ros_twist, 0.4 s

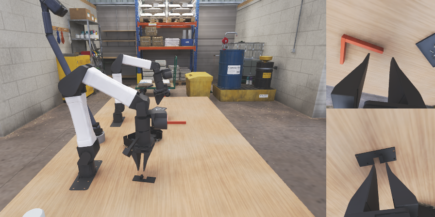R 284 -339 51, 0 1 -100, -98 18 0, 20. L 332 346 121, 21 2 -98, -16 99 -2, 40. Camera 368 -1014 498, 0 96 -30, 100 -1 -1

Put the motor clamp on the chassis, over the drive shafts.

right_twist: {linear: {x: 0.004, y: 0.000, z: -0.005}, angular: {x: 0.00, y: -0.02, z: 0.01}}
right_gripper: {position: 0.020}
left_twist: {linear: {x: 0.000, y: 0.000, z: 0.000}, angular: {x: 0.00, y: 0.00, z: 0.00}}
left_gripper: {position: 0.040}
